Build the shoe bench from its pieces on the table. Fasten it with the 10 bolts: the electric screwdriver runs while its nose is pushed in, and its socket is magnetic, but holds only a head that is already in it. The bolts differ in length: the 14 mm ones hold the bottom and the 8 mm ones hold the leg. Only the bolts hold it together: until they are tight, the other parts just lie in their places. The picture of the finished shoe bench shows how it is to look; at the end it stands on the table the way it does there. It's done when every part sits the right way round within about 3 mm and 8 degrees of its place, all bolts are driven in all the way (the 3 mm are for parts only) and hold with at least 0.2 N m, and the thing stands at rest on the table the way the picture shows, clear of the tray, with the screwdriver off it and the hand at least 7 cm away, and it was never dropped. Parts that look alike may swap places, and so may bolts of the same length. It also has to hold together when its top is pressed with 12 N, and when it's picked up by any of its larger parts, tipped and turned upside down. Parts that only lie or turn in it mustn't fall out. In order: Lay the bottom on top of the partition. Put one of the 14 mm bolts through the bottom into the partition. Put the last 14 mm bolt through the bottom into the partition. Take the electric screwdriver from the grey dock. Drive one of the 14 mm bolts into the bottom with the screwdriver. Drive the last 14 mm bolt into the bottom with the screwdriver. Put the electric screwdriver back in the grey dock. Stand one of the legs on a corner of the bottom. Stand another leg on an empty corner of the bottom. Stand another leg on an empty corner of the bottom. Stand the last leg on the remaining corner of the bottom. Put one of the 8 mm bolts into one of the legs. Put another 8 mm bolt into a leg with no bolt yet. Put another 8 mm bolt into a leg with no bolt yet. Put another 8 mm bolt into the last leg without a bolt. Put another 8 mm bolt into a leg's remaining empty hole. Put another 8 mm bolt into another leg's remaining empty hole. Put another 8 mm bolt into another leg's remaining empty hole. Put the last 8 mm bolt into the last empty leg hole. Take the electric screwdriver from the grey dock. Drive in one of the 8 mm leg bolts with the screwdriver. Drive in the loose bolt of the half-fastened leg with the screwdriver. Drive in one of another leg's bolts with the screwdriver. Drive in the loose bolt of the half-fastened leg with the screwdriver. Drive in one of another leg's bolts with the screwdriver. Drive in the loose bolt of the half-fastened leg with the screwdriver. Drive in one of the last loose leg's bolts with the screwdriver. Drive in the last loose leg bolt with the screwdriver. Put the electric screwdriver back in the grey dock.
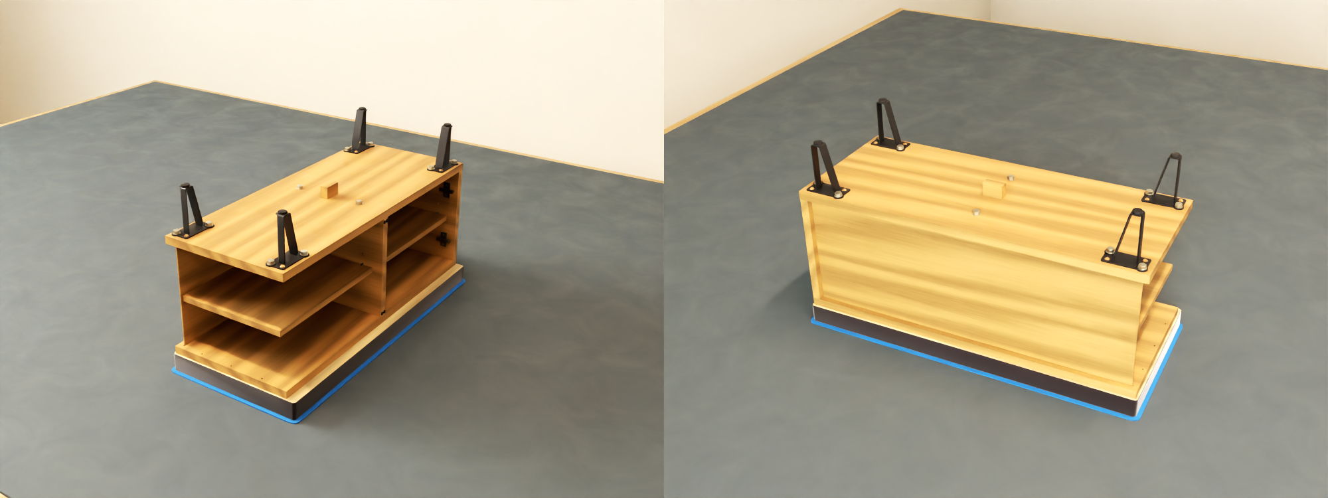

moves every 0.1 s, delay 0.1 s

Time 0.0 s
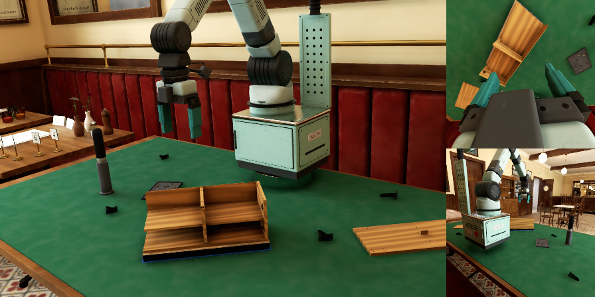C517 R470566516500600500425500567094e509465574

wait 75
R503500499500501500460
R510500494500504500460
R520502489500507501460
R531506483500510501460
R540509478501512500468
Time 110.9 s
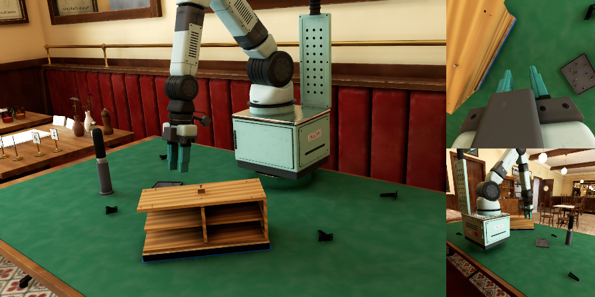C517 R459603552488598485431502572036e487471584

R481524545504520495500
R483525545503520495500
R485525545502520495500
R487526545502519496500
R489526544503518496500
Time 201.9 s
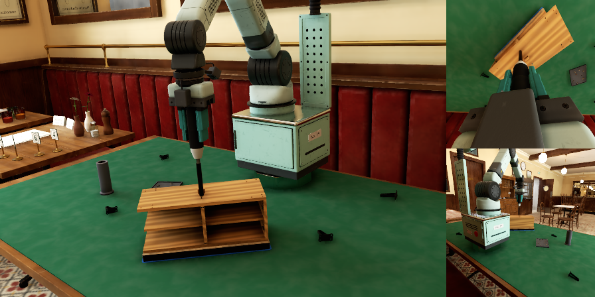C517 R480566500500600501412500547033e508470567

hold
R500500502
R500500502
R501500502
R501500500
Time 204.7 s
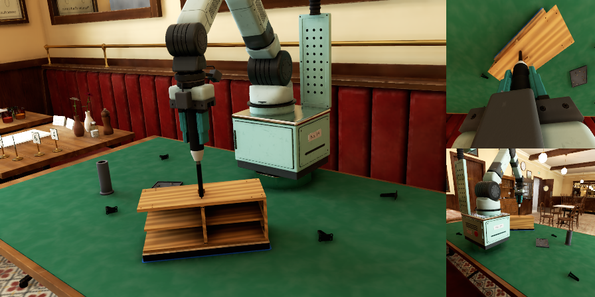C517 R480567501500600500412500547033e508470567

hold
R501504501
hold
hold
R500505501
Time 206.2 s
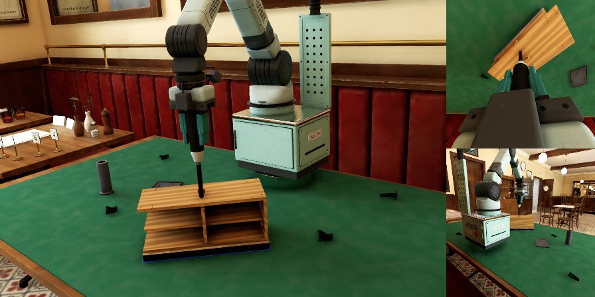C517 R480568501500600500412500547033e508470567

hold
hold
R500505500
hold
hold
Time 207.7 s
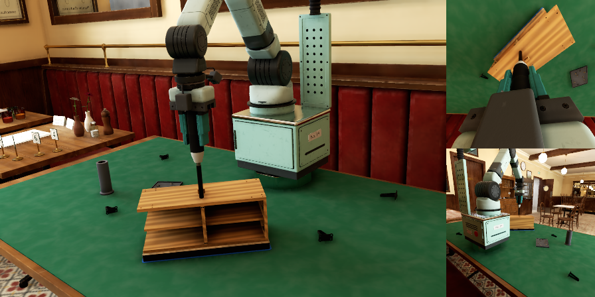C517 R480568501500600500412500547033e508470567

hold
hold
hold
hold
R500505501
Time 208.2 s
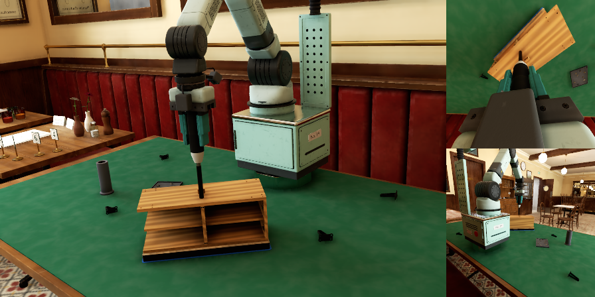C517 R480569501500600500412500547033e508470567

hold
hold
hold
hold
hold
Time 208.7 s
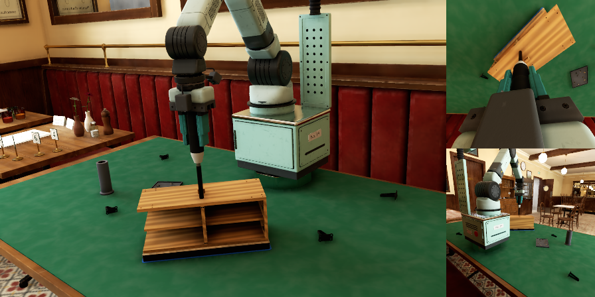C517 R480569501500600500412500547033e508470566

hold
hold
hold
hold
hold
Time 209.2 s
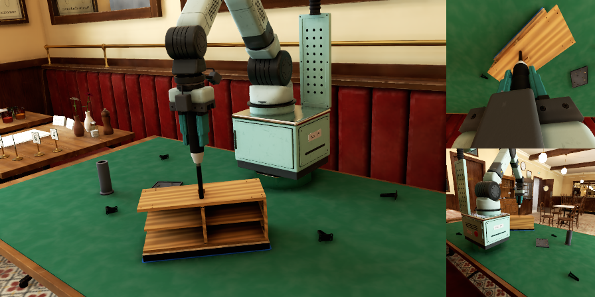C517 R480569501500600500412500547033e508470566

hold
R501505501
hold
hold
hold
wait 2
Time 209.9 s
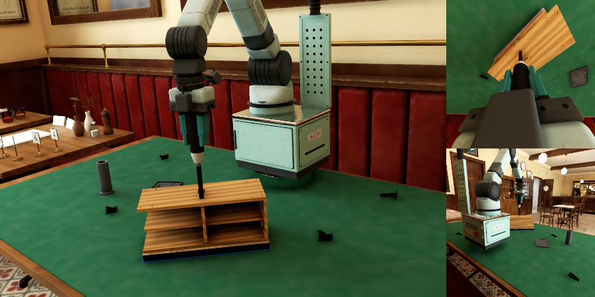C517 R480569501500600500412500547033e508470566

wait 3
Re503502495
hold
hold
R500504501
hold
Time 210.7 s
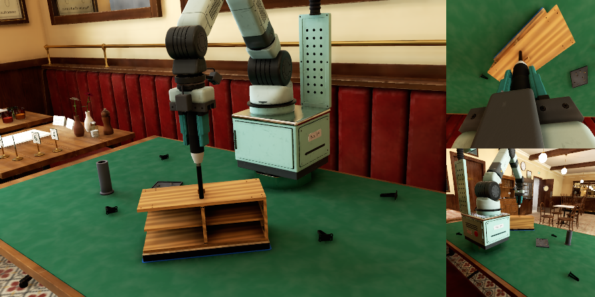C517 R480569501500600500412500547033e509470566

hold
hold
hold
hold
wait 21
R501500501
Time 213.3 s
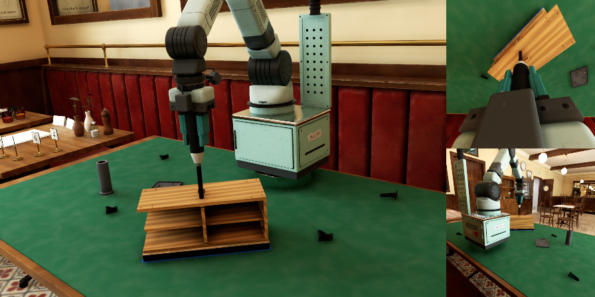C517 R480569501500600500412500547033e509470566

R500491501
R494483503500502500500
R481478508500505500500
R468479513499508500500
R458486519499510500500
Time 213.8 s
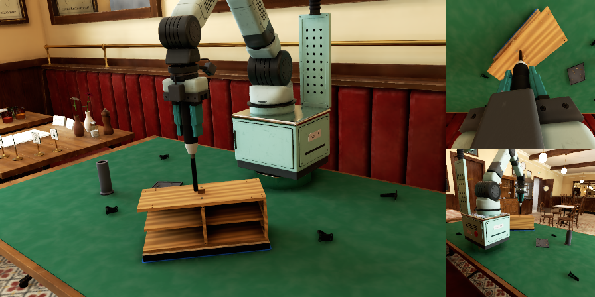C517 R473561504500600500415500552033e508468569

R455495523499511501500
R455499527499511501500
R456501529500511500500
R456501531500511500500
R457502533500511501500
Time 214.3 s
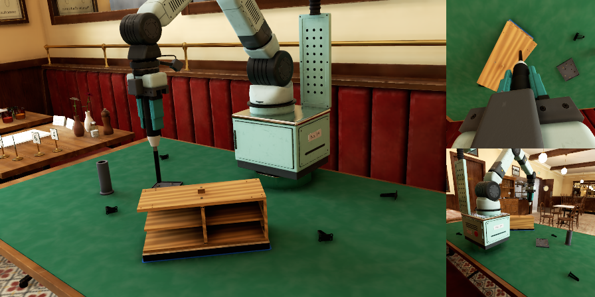C517 R448560517500600499427500569033e499470574

R460503533500511501500
R460503535500511500500
R462503537500510500500
R464503539501510500500
R465503540501511500500
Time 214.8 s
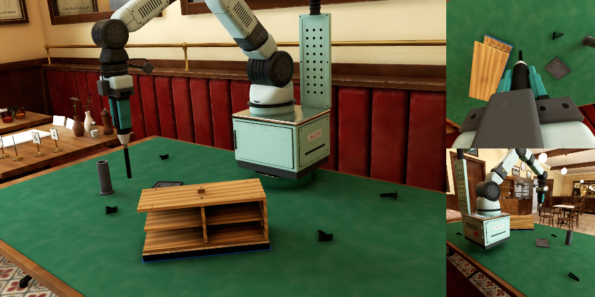C517 R427562535499600499442500582033e489473578

R468503540501511500500
R469504543500511500500
R472503543500510500500
R473502545500510500500
R475502547501510500500
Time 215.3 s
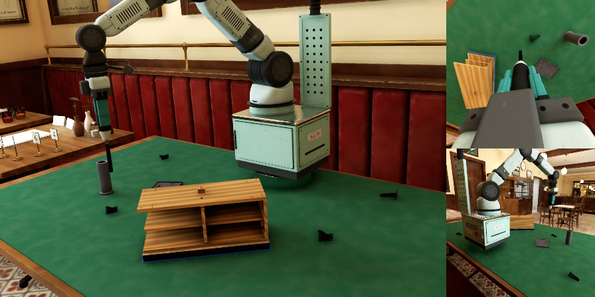C517 R409565557500600500459500591033e480476585

R477502547501510500500
R478502547500510500500
R480503549500510500500
R482502550500511500500
R484502550500511499500
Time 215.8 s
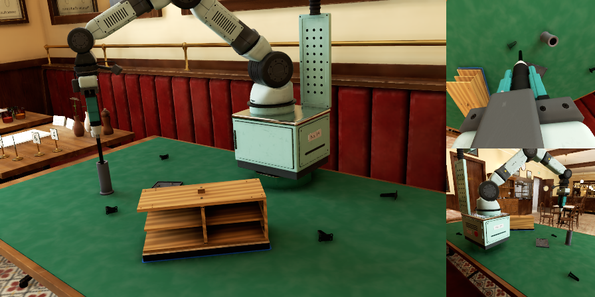C517 R397566582500600500478500597033e473479594

R485501548500510500500
R487502547500509500500
R490503541500507500500
R493504531500506500500
R496503520
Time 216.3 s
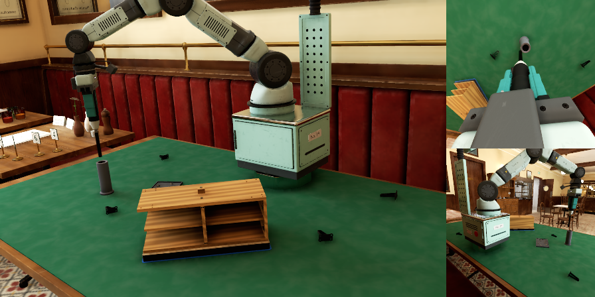C517 R390568605501600500493500600033e467484604

hold
R499499502500501500500
hold
R500499500
hold
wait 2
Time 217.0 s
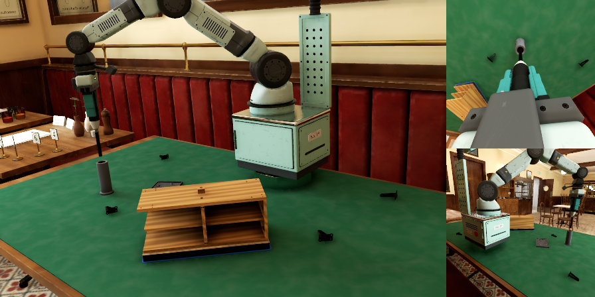C517 R389569607501600500495500600033e466484605

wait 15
R500502500
R501510501
R502521501
R502531500
R502538500
R502541499
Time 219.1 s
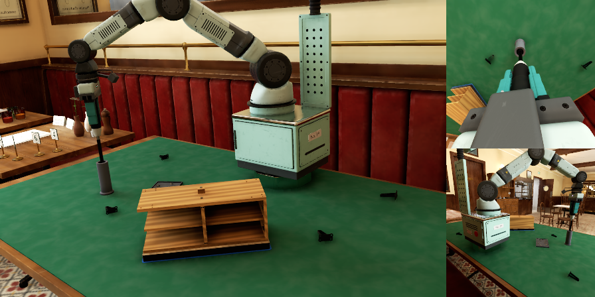C517 R390579607501600500495500600033e463488604

R501539499
R500532500
R500523501
R500511501
hold
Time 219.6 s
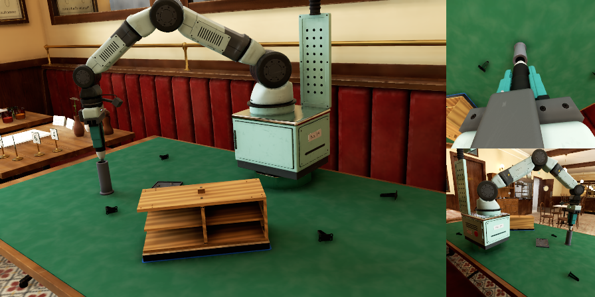C517 R390597607501600500494500600033e459495604

hold
R500499500
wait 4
R499500500
R498502500
R498503500
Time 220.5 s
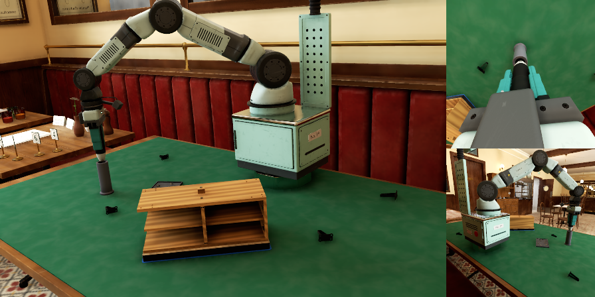C517 R389597607501600500494500600033e458495604

R499504500
R500504500
R500504500
R500503500
R499503500
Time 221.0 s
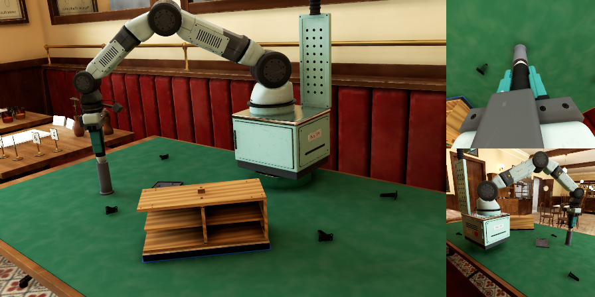C517 R389600607501600500495500600033e457497604

R499503500
hold
hold
R499501501
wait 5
R499502501501500501523
hold
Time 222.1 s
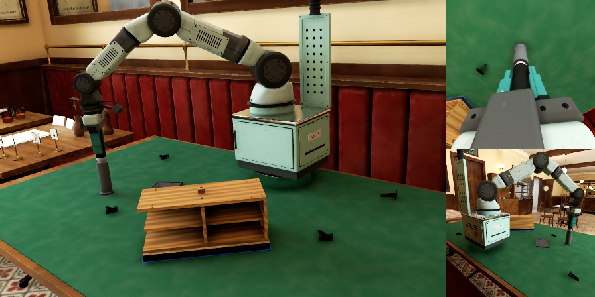C517 R389600607501600500494500600033e457497604

hold
hold
hold
hold
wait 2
R500500500
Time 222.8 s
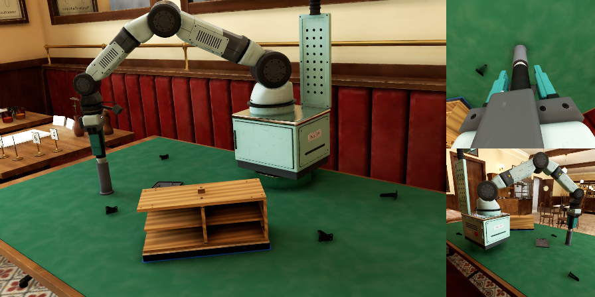C517 R389601607501600500495500600056e457497604

hold
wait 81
R500493500
R500482499
R500468499
R500456499
